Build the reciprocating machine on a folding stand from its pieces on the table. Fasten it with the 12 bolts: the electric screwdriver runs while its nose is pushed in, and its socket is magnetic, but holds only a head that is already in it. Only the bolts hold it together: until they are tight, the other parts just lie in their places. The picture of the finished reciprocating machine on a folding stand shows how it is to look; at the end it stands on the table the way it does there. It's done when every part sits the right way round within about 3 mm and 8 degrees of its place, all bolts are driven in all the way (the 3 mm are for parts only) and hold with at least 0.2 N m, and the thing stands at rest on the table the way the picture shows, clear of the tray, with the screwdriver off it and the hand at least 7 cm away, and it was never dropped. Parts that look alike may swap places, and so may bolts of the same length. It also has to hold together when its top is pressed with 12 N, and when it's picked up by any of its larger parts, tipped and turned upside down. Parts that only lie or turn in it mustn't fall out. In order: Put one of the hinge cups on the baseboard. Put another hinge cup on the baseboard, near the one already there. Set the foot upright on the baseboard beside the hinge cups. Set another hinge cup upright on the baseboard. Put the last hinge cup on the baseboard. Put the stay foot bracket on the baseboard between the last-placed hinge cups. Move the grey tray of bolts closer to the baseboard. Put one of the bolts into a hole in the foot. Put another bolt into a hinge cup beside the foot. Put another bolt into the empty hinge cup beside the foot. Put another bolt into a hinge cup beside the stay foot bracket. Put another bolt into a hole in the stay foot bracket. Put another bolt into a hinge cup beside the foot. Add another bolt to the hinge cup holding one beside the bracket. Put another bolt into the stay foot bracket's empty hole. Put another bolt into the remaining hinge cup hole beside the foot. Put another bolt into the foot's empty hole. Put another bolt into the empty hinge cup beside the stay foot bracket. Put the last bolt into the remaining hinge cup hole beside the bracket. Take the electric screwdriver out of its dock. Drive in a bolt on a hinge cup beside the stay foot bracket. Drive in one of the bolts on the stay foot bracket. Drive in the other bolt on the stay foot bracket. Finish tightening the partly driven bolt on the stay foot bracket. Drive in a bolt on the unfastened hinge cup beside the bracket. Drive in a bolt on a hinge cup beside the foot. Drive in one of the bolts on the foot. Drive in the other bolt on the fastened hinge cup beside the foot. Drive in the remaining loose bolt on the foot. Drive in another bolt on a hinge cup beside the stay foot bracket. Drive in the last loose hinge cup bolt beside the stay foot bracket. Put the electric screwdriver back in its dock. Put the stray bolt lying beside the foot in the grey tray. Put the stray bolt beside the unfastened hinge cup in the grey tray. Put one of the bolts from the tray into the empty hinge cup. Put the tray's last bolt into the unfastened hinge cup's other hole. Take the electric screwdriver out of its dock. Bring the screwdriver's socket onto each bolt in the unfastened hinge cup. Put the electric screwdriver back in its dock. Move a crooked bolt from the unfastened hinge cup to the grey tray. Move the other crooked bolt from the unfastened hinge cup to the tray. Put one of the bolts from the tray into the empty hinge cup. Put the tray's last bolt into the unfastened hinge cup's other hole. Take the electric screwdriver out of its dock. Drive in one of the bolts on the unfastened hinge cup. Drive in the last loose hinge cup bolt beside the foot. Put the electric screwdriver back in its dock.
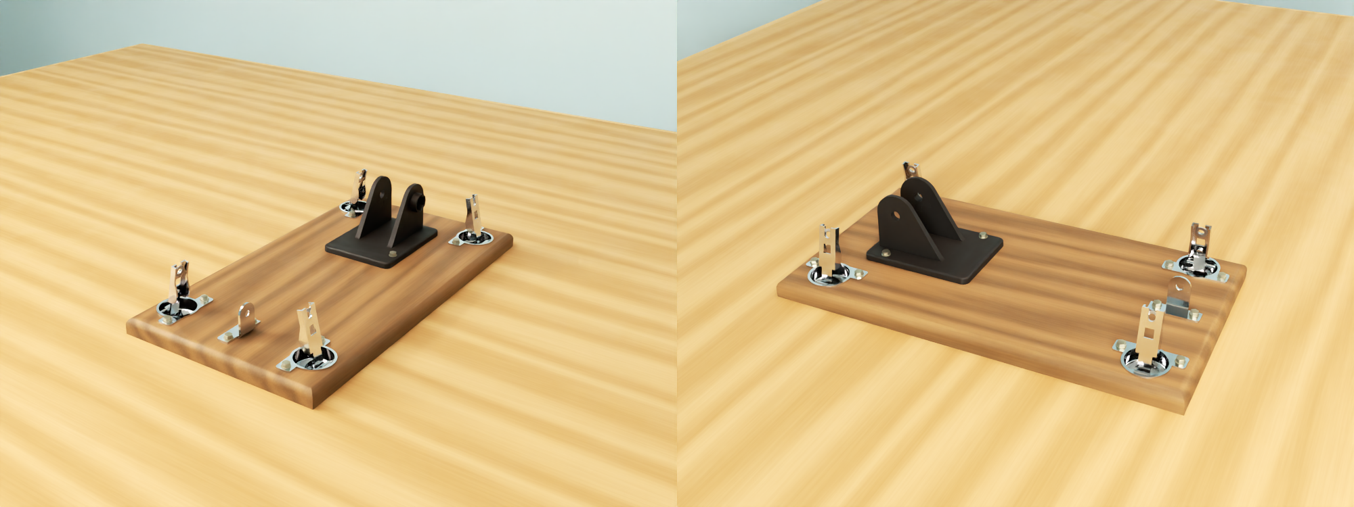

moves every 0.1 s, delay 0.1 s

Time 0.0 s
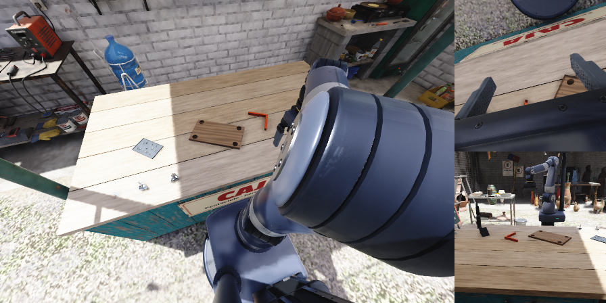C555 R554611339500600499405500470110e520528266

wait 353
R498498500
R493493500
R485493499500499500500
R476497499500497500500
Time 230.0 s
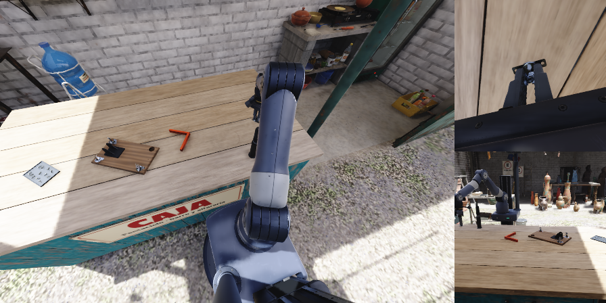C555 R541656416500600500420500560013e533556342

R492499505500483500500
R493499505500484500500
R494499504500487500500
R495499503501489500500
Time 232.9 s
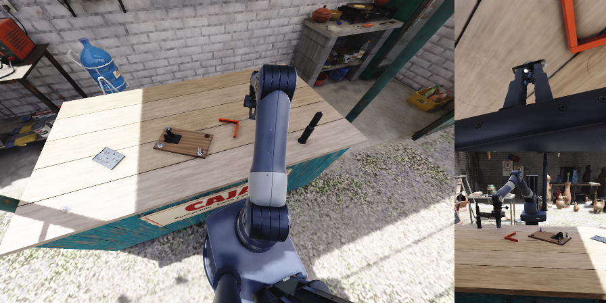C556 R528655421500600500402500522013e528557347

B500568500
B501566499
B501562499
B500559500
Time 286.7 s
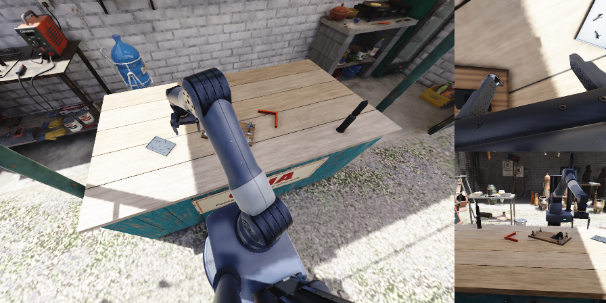C556 R445657389501600500402501480108e487555329

R477501495500481500500
R476502495500481500500
R476502495500482500500
R476501495500482500500
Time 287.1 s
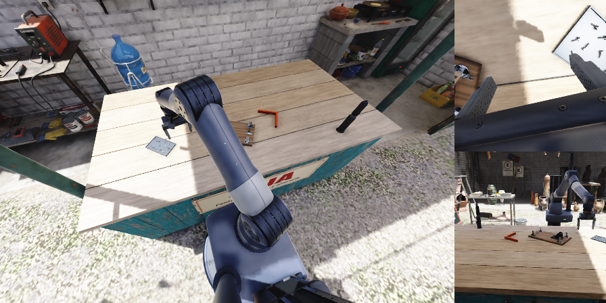C556 R434658387501600500412501453108e482559328

R476501495500482500500
R476502495500482500500
R474503494500481501500
R474503495500481501500
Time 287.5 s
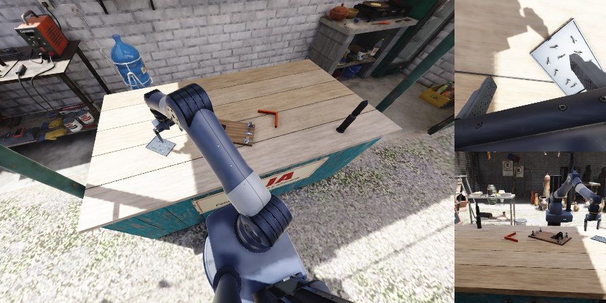C556 R423659385501600500428501431108e476564328

R474504495500482500500
R475505495500484500500
R477505495500486501500
R478506496500488501500
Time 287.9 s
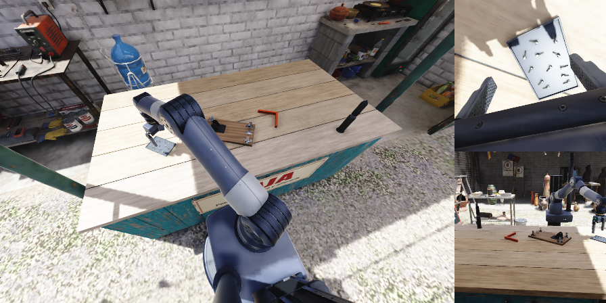C556 R411661383501600500449500414108e469571328

R482508496500491500500
R488509497
R494506499
R498503499
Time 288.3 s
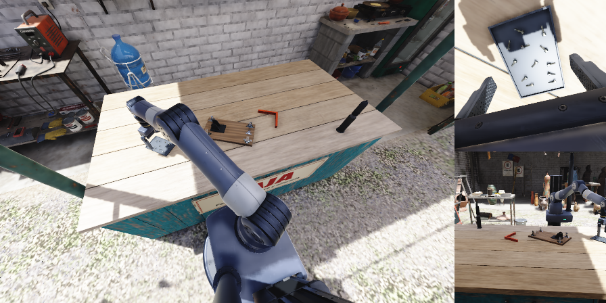C556 R404665382501600500458500409108e464579328

hold
hold
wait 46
R501502499
R501508499
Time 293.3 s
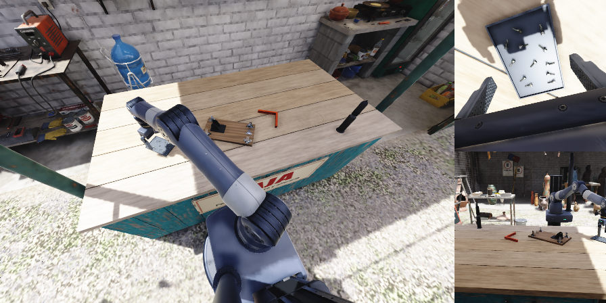C556 R404666382501600500458500409108e464580328

R501513499
R501515499
R501513498500499501500
R501510499
